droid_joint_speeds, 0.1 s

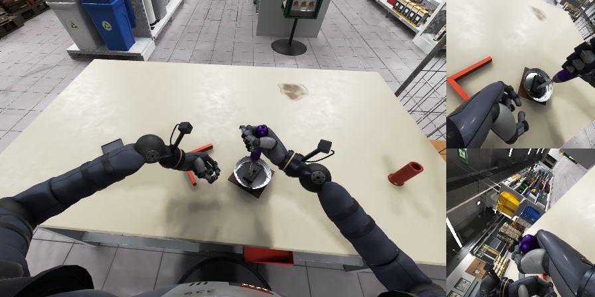R joints 8 33 -30 118 97 -19 35, 454 -10 982, -7 99 13, 100 8 0, 0, tips 34 60 105, 20 36 72, 5 35 71, -9 32 64, -22 31 61. L joints 33 47 -54 118 70 -57 75, 400 38 839, -44 -73 -51, -84 13 53, 4, tips 18 -34 106, 18 -61 107, 7 -44 74, -10 -40 66, -22 -40 60. Torso joints 655. Base. Camera 125 5 1358, 60 4 -80, 7 -100 0

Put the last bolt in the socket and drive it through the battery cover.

[0.00, 0.00, 0.00, 0.00, 0.00, 0.00, 0.00, 1.00, 0.000, 0.000, 0.000, 0.000, 0.000, 0.000, -0.007, -0.001, 0.009, 0.000, 0.000, 0.000, 0.000, 0.000, 0.000, 0.00, 0.00, 0.00, 0.00, 0.00, 0.00, 0.00, 0.96, 0.000, 0.000, 0.000, 0.000, 0.000, 0.000, 0.000, 0.000, 0.000, 0.000, 0.000, 0.000, 0.000, 0.000, 0.000, 0.000, 0.000, 0.000, 0.00]
